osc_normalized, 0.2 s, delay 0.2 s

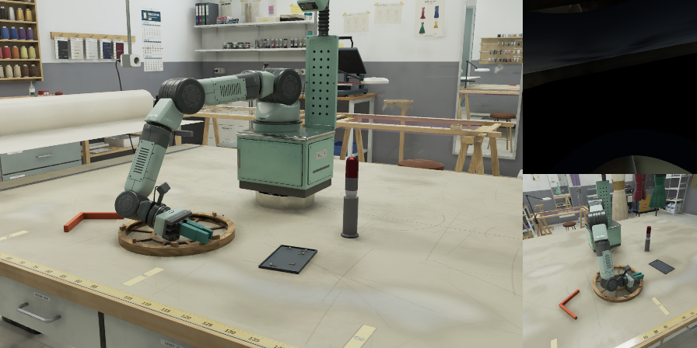R 495 56 38, -13 96 -23, -99 -14 0, 11. Camera 1460 827 465, -83 -52 -22, -53 85 0

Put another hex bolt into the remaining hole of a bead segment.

[-0.003, 0.005, 0.031, 0.000, 0.000, 0.000, 0.76]
